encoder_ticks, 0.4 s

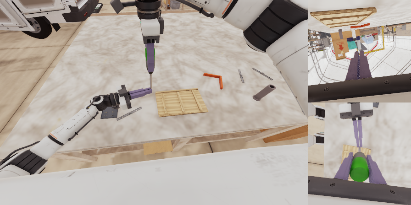R joints 100 10 -82 68 -84 102 -32, 519 -30 293, 0 0 -100, 100 4 0, 38. L joints 29 30 -47 83 -49 39 -93, 516 -22 134, 27 -96 -7, 96 27 0, 2. Torso joints 365. Base. Camera 142 -8 562, 56 -6 -82, -11 -99 0
3185,2159,1114,2823,1090,3212,1680,38,2374,2393,1510,2992,1490,2495,985,2,365,0,0,2048

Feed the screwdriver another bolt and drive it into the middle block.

3186,2159,1115,2823,1091,3213,1681,28,2382,2405,1505,3016,1485,2483,1009,5,365,0,0,2048
